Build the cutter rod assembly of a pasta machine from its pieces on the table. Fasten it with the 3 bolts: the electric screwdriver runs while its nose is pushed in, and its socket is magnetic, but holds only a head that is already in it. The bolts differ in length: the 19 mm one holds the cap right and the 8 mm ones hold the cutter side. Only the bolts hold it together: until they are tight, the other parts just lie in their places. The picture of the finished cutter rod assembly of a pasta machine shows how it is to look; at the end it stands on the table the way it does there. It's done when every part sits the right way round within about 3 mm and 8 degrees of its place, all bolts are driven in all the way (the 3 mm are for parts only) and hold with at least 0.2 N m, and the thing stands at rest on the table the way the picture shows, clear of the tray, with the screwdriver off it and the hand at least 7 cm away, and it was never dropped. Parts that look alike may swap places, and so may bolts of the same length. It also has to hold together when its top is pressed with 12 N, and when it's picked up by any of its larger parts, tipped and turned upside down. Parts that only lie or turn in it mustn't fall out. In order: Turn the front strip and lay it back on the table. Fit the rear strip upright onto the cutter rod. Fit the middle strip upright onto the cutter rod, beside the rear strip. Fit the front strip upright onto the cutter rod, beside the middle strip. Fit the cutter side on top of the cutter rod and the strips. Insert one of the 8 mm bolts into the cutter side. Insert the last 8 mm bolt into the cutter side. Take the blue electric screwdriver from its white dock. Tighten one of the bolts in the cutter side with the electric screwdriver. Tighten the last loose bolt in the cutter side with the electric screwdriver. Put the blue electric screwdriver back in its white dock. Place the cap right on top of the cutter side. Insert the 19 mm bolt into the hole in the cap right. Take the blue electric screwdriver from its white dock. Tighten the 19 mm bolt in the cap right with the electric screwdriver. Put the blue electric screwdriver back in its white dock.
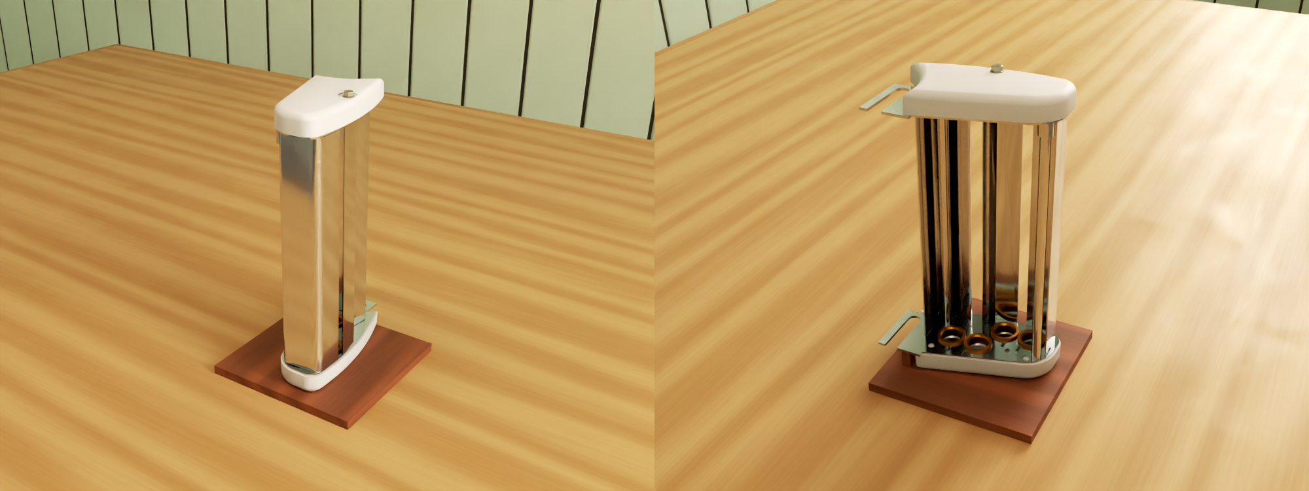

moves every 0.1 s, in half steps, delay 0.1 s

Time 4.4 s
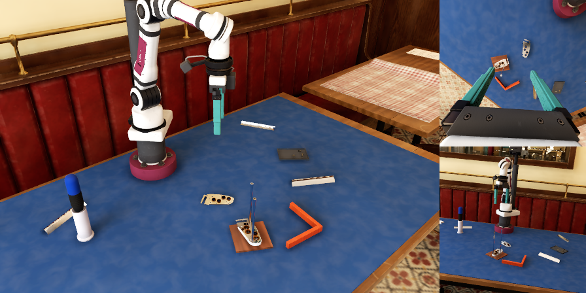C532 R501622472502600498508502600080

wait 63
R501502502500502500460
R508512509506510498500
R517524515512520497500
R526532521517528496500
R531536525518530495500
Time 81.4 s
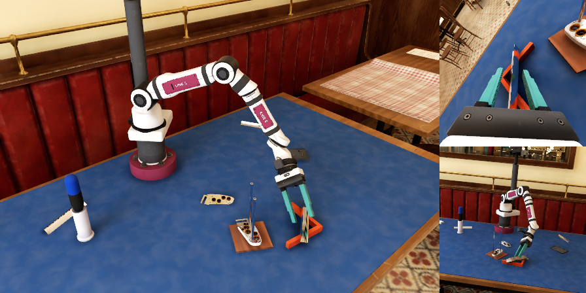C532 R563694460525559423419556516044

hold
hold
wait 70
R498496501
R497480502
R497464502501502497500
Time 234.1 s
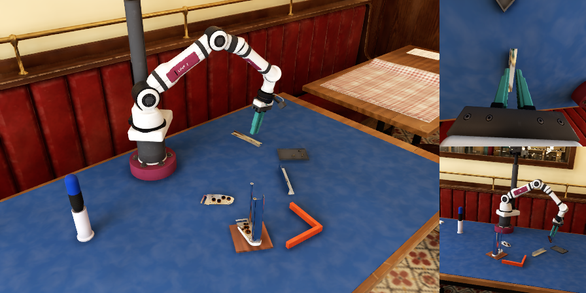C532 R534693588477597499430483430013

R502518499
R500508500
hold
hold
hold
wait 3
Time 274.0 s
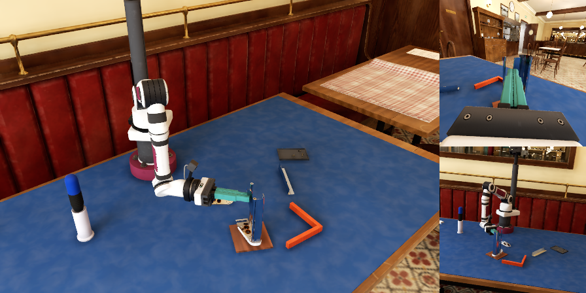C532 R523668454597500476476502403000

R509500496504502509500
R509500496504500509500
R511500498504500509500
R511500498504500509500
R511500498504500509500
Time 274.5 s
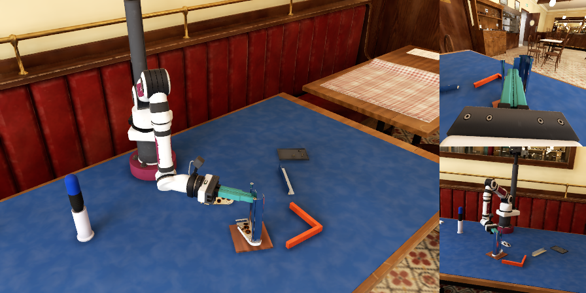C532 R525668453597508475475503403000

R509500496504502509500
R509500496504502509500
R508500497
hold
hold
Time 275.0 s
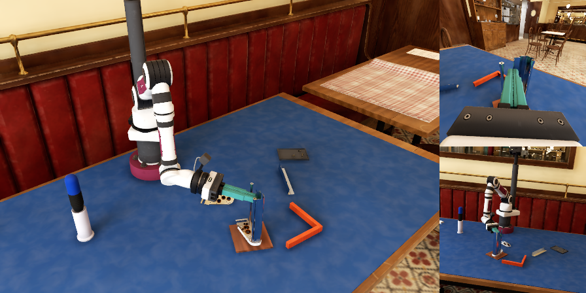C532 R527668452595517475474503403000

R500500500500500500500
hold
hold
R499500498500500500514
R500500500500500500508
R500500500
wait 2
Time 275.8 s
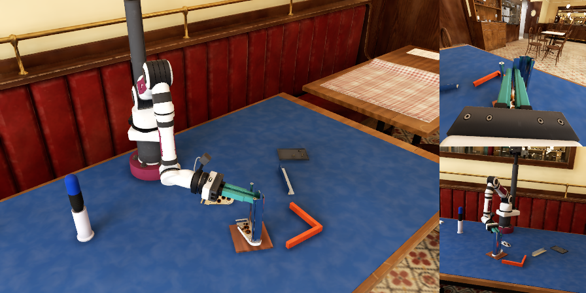C532 R527668452595517475474503403006

hold
hold
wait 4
R500500500500496500500
R500500500500490500500
R500500500500488500500
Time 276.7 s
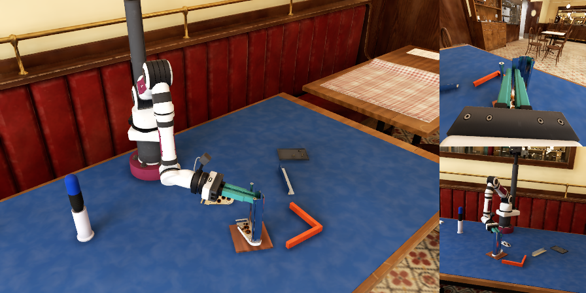C532 R527668452596517476475503403006

R501500502500488500500
R501500502501488502500
R500500500500490500500
R500500500500494500500
hold
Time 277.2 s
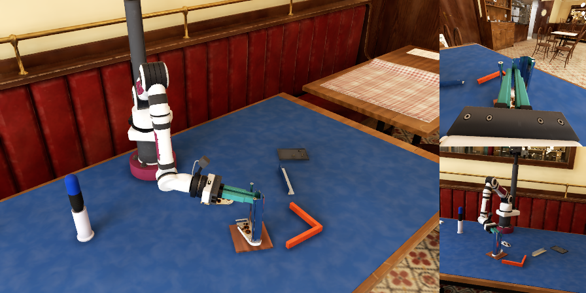C532 R527669452598517486485503401006

hold
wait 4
R501500502
hold
hold
hold
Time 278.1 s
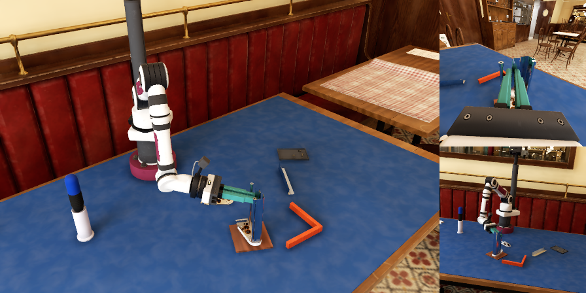C532 R527669453598517487486503401006

R501500502
hold
hold
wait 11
R501500502
hold
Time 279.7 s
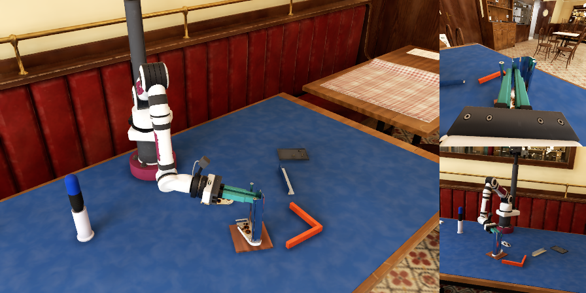C532 R528669453598517487486503401006

hold
hold
hold
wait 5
R501500502
hold
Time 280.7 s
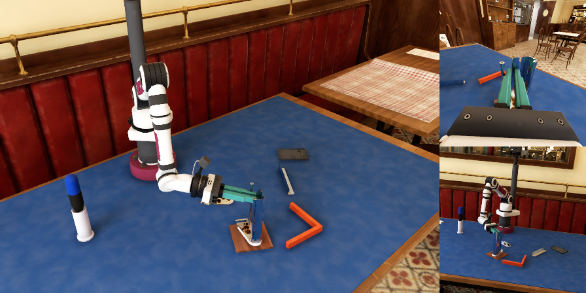C532 R528669453598517487486503401006

hold
hold
hold
hold
hold
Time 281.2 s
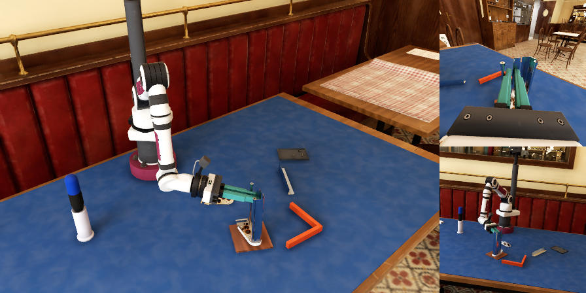C532 R528669453598517487486503401006

hold
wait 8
R499500498
hold
hold
hold
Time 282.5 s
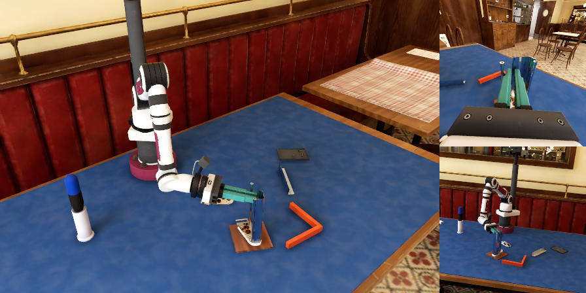C532 R528669453598517487486503401006

R497500499
R496500498
hold
hold
hold
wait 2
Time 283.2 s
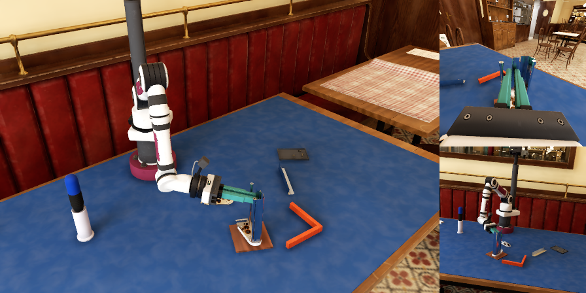C532 R527669453598517487486503401006

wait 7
R501498502
hold
hold
hold
hold
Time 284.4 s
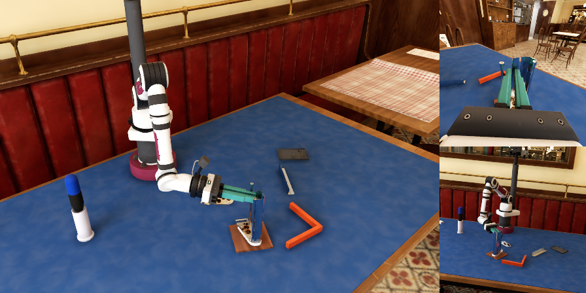C532 R527668453598517487486503401006

hold
hold
hold
hold
hold
R503500501
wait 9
R501500502
hold
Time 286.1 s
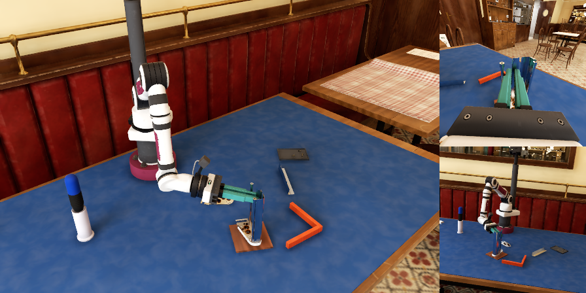C532 R528668453598517487486503401006

hold
hold
hold
hold
hold
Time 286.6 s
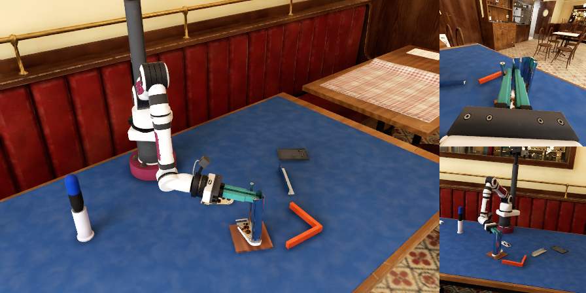C532 R528668453598517487486503401006

hold
hold
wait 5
R497500502
R494500502
R494500502
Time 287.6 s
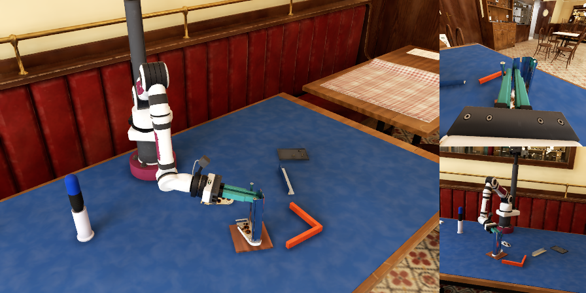C532 R527668454598517487486503401006

R494500502
R494500502
R489500502
R478498503
R466496503
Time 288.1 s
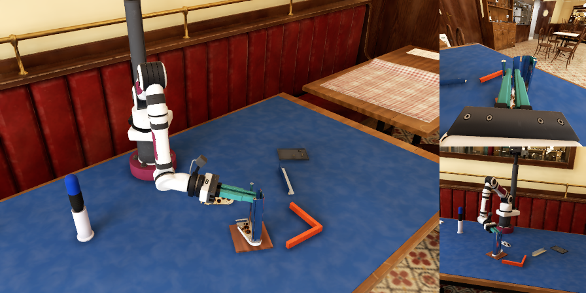C532 R525668454598517487486503401006

R463496503
R463496503
R463496503
R469496504
R482498502
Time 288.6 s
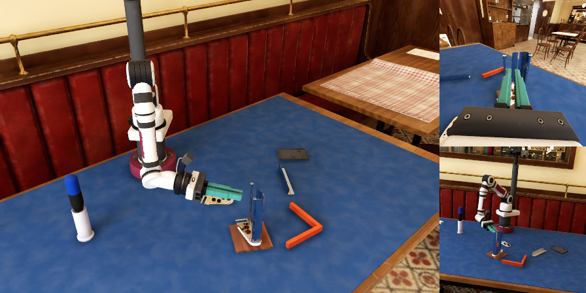C532 R516667455598517487486503401006

hold
hold
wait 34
R497496499
R489482502
R486472507498498501506
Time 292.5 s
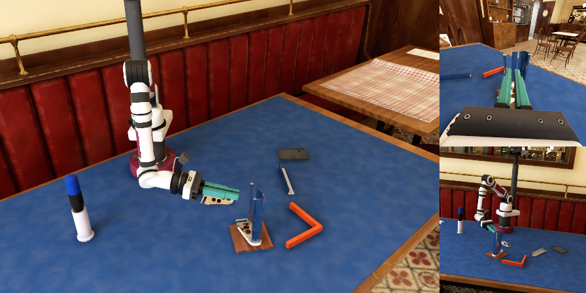C532 R514667455598517487486503401006

R494478520494488509500
R509492535489476517500
R516502542487470520500
R517506541487470520500
R517508541486470519500
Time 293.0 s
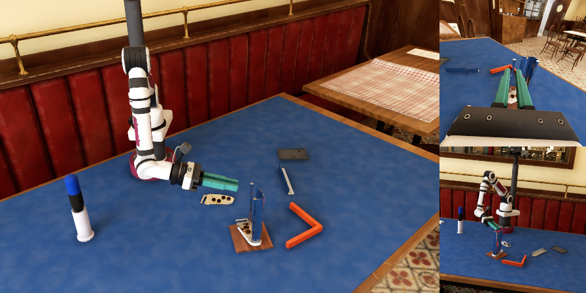C532 R514663461596526499499496400012

R516510540484470520500
R518512538485472522500
R517512537485472522500
R518512534485472522500
R518512534484470520500
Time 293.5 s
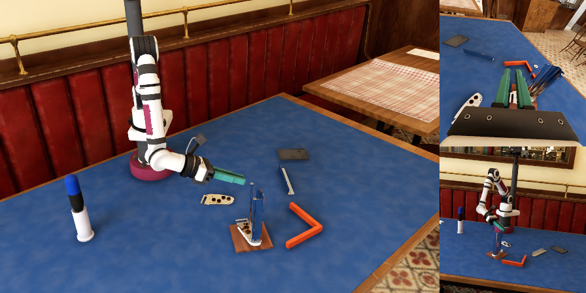C532 R518666471588545518526486405012

R521512532484470520500
R521512529485472522500
R523510528485472522500
R526510528484472520500
R530512531483472521500
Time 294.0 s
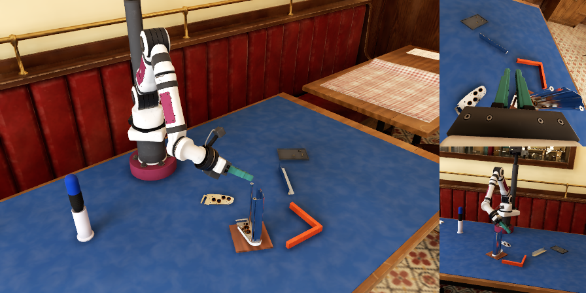C532 R523669479571563531553481417012

R531512532483472521500
R533512529484474520500
R535512527484474520500
R536514529484472520500
R535514532483472518500
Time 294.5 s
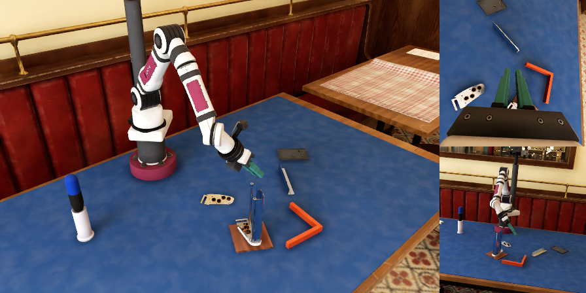C532 R531672486549579535575482436012

R534514533482472519500
R534514533482474519500
R535514532482474519500
R534518530480474518500
R533520531480474518500
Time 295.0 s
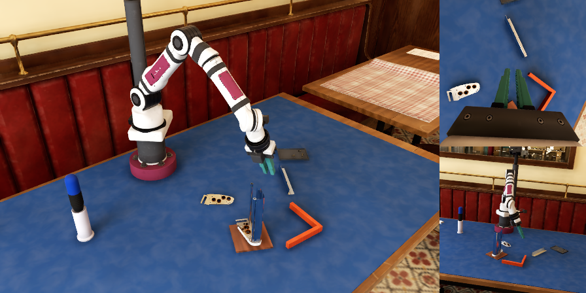C532 R540676494525592531590489459012

R531524532480474518500
R532524534479474516500
R531524537477474515500
R530520538477474515500
R528520539477474515500
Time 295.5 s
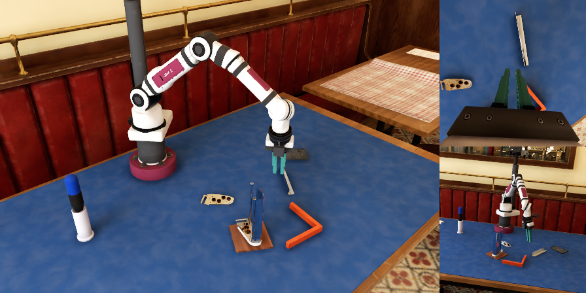C532 R547681501506598519598498480012

R525520541475476514500
R524522544475476514500
R521524546477476513500
R516528542481478510500
R509530525487486506500
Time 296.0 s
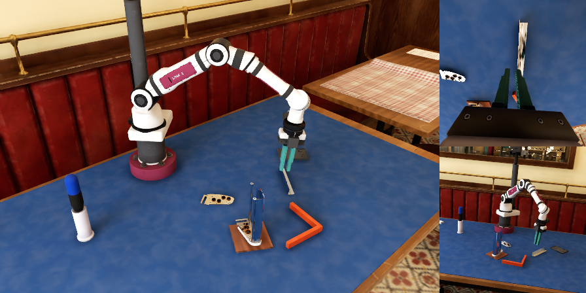C532 R555687512489599494599511504012

R503530508
R500520500
hold
hold
hold
